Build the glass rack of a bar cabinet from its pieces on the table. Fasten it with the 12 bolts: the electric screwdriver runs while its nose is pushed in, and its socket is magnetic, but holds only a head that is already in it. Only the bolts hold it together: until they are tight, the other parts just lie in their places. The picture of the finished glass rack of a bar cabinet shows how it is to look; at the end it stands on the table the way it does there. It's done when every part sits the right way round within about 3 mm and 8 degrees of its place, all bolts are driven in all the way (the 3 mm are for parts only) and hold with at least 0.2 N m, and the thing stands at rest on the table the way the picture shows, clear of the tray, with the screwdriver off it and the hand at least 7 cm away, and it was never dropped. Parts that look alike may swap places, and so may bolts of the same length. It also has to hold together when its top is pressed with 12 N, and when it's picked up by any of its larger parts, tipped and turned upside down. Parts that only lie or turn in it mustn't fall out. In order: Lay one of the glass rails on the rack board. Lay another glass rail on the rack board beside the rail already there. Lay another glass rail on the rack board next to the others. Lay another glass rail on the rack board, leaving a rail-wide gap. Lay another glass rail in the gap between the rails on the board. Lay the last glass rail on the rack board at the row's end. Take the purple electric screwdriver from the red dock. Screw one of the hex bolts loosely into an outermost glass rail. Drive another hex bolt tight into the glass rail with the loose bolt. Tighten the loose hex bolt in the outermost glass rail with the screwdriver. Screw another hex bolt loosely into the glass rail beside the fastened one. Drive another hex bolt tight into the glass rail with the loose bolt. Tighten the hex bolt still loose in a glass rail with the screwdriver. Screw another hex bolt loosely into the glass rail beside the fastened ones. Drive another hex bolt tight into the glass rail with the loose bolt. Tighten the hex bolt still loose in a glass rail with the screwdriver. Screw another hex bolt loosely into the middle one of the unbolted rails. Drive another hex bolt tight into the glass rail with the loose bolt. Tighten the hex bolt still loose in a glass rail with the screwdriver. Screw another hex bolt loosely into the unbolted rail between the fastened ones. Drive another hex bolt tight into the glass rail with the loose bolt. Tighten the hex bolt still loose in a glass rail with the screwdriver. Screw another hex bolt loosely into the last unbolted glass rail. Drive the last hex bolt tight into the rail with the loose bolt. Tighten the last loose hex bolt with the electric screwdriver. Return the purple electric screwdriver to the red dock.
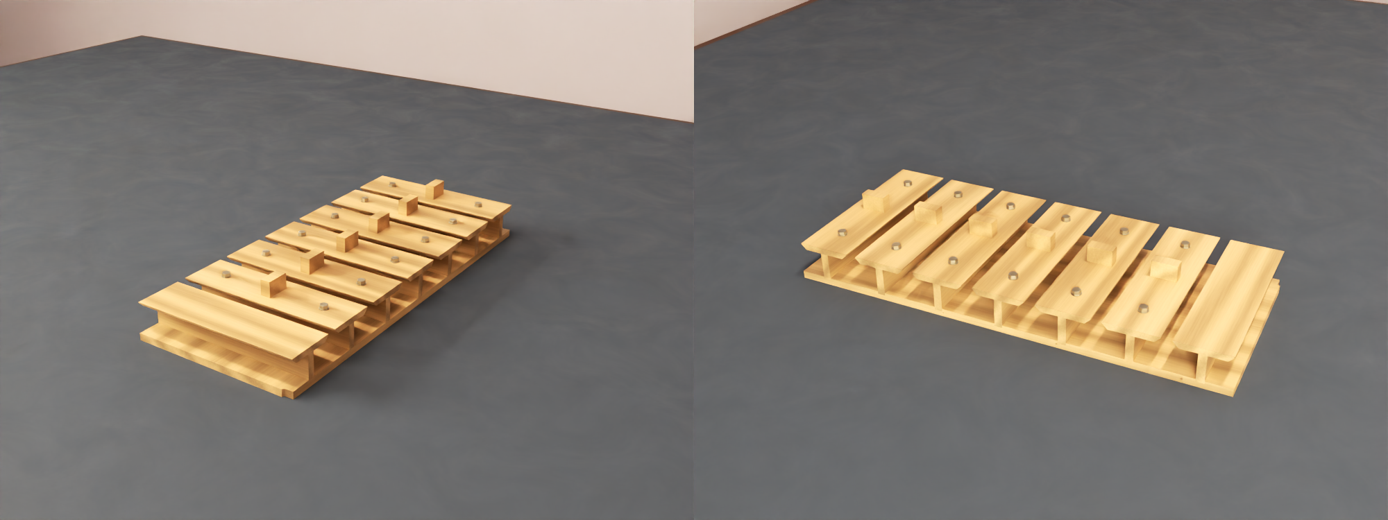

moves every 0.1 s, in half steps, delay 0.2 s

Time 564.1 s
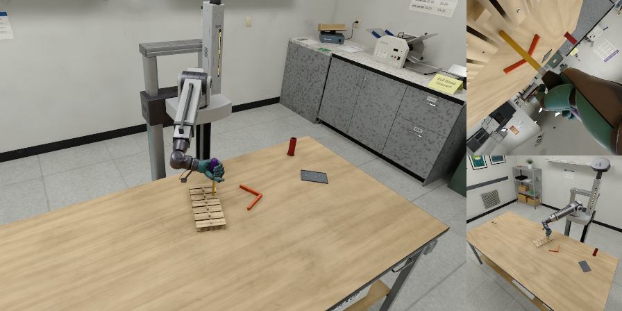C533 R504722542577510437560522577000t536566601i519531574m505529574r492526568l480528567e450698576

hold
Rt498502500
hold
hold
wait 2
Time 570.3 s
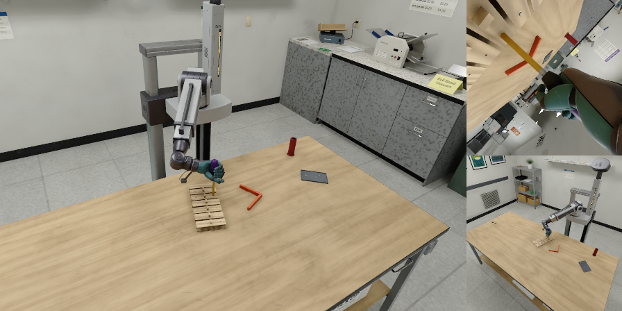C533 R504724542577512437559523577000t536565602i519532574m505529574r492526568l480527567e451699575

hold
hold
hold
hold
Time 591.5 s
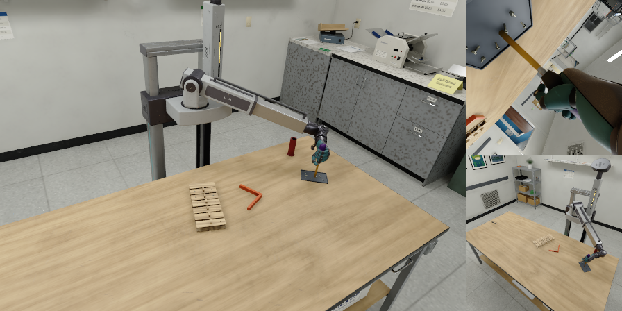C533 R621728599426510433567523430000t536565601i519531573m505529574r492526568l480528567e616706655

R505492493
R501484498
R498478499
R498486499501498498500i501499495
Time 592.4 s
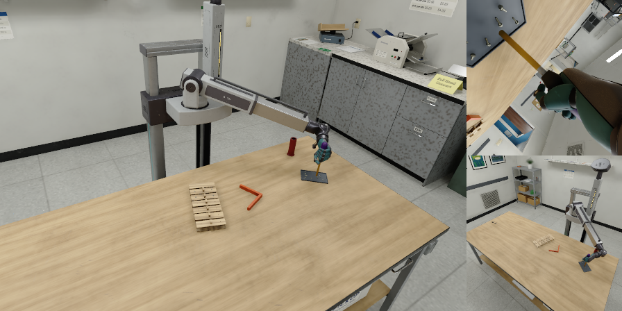C533 R622725598427511433568523430000t536565602i519531574m505529574r492526568l480528567e616703654

Rt498502500
hold
Rr500500494
hold
Rl501500485
Rt498503498
hold
Rl502501485
hold
Ri500500495l503501485
hold
Rr500500495
Rt498502499
hold
hold
Rt498502499i501499496
hold
hold
Rl502500485
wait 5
Rl502501486
Ri501498496
hold
hold
hold
Rt498502499
hold
hold
hold
Rl503501486
hold
hold
Ri502499495
hold
Rl502501486
Rt498502498
hold
Ri501499495
hold
hold
hold
Rt498502500i500500495
hold
hold
hold
hold
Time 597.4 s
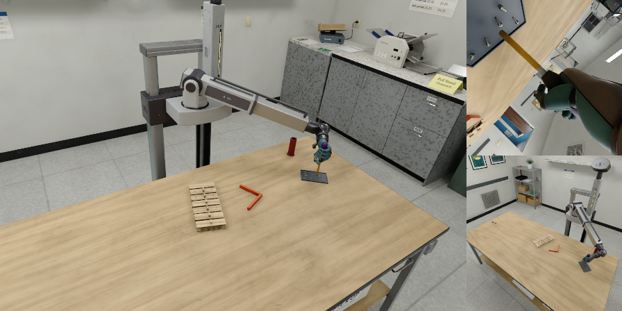C533 R622725598427511433568523430000t536565601i519532573m505529574r492526568l480528567e616703654

Ri501499495
hold
hold
hold
hold
hold
hold
hold
Rt499501499
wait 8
R502496496508500501500
R503492493518498503500
R505494489530496506500t498502500i501498496
R505502487543494507500
R509506484549490507500
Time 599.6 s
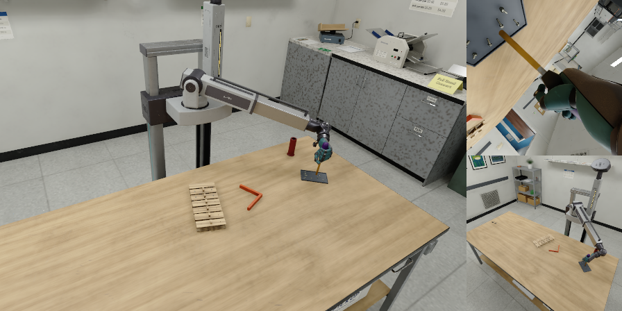C533 R623725597427516433568534435000t536565601i519531573m505529574r492526568l480528567e617698651

R508508482552486506500
R508508482551482502500
R508506482551480497500l502501487
R507508479550478495500i501499495
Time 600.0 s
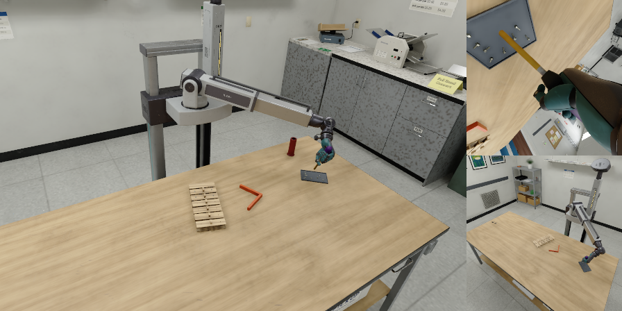C533 R625728594433537436570558459000t536565602i519531574m505529574r492526568l480528567e616686640

R507508477549478492500
R507508477548476488500
R507510477546474482500
R505510476544472477500t498503498
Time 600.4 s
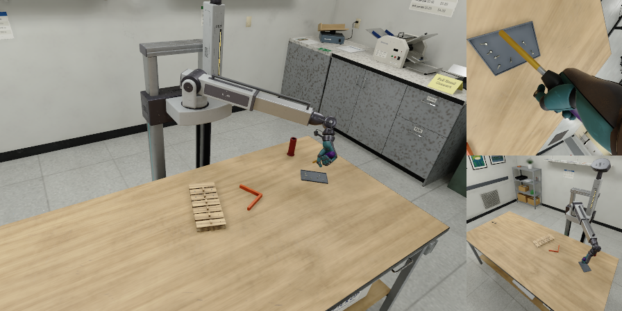C533 R628731590445562443577564495000t536565602i519531574m505529574r492526568l480528567e611678624

R505510476541472474500
R506512474538474470500
R504514474536476465500
R504516474532478459500l502501486
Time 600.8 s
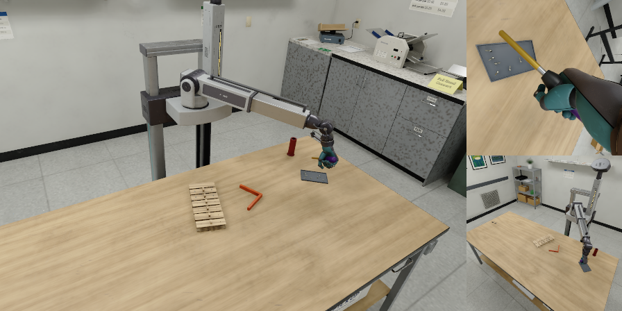C533 R630734586469585456584546530000t536565602i519531574m505529574r492526568l480528567e602676607

R504516474527480455500t498502499
R505518472524484452500t498501500i501500495
R503522471521488450500t498500500
R505522472515494448500
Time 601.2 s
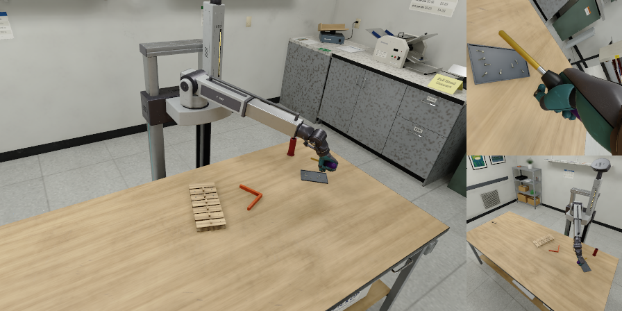C533 R633738581505596473587510549000t536565602i519531574m505529574r492526568l480528567e588683591

R507526473511500446500
R508528471510506446500
R510528470505512446500
R511536472500518452500t497502500
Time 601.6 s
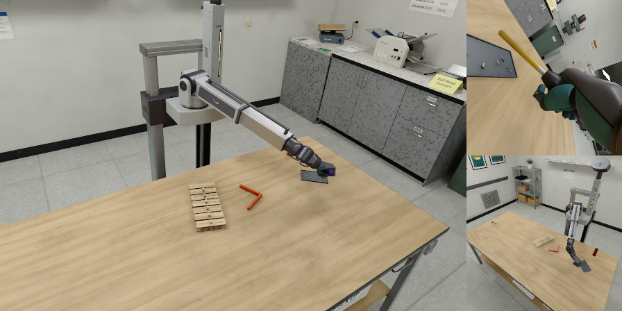C533 R637743575542589482582471549000t536564602i519532573m505529574r492526568l480528567e576699582

R508548475499522461500
R504552484500518474500
R500546494499510487500t497502499
R498530499i501499495
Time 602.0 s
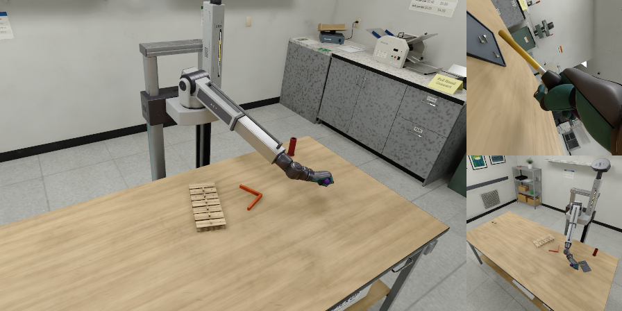C533 R640752570563573474576448539000t535565602i519532574m505529574r492526568l480528567e570719583

R497512501
Rt497502499
R497498501501500503500
hold
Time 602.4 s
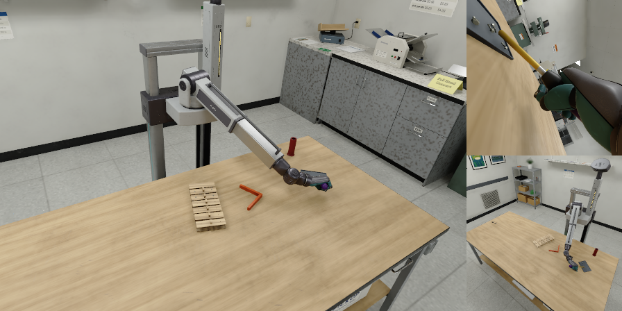C533 R640756569564572473576447538000t535565602i519532574m505529574r492526568l480528567e570723584

hold
hold
Rt497503498
Rr500500496
hold
hold
hold
Ri502499495
hold
Rt497502499
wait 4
Rt497502500
hold
hold
hold
Rr500500495
hold
Rt497503498
hold
Rt498503498i501498495
hold
hold
hold
Rt499501499
Rt499501500i502499495
Rt499500500
Rl502501485
hold
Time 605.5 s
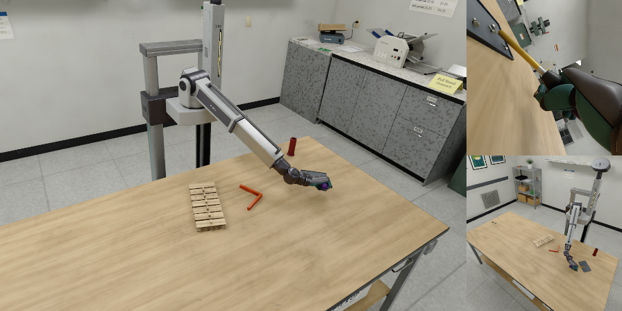C533 R640756570564572473576447538000t535565602i519532573m505529574r492526568l480528567e570723584

hold
hold
hold
hold
Ri501500495
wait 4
Rt498502499
Ri500500495
hold
Rt497502499
hold
Rt497502499i501499495
hold
Rt498503500
hold
hold
hold
Rt497503498i502499495
Rl503501485
hold
Rt497503498
hold
hold
R498500499
R496502498500502500500l502501485
R494504500500504500500t498503498
R493506501501506498500
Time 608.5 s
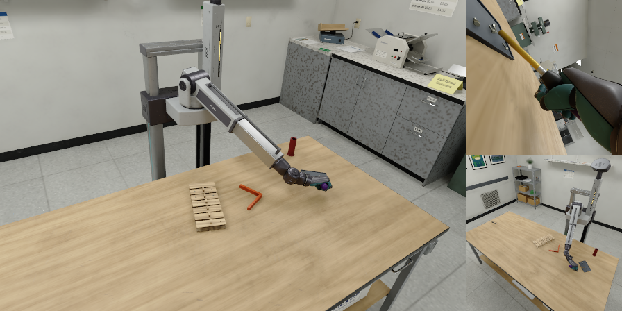C533 R640756570564572473576447537000t534565602i519532573m505529574r492526568l480528567e570724584

R493506501499506497500
R496504505t497502498
R500502506
R500500506
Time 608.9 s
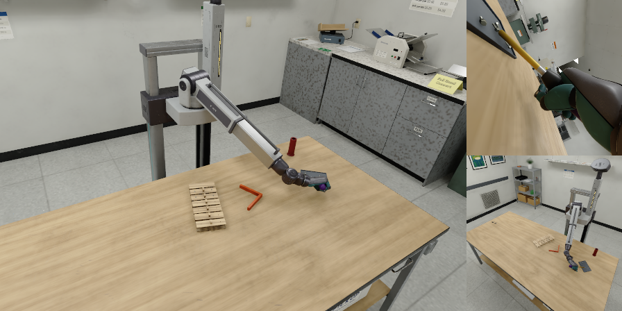C533 R639758570564571470577446535000t535566601i519532573m505529574r492526568l480528567e568726586

R500498506t497502499r499501496
R501498509t497502500
R502498512
R501498518
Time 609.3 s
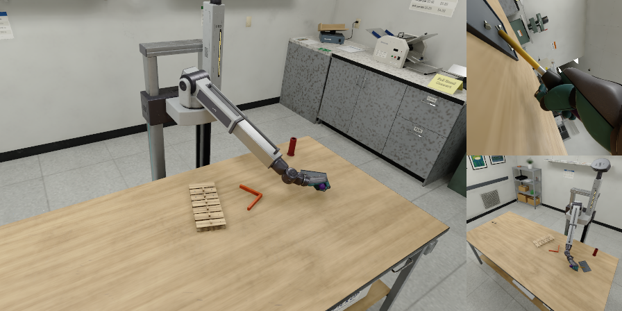C533 R639758572564571470577446535000t534566601i519532573m505529574r491526568l480528567e569726588

R500498522
R502498522r500500496
R502498520
R501498518i502498495
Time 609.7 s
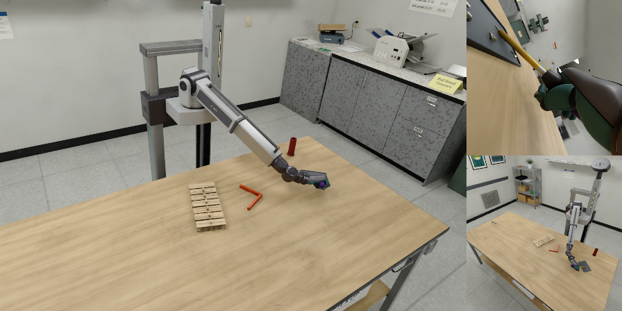C533 R640758577564571470577446535000t534565602i519532573m505529574r491526568l480528567e569726592

R500498515
R501498513r501500495
R499498513t499501500
hold
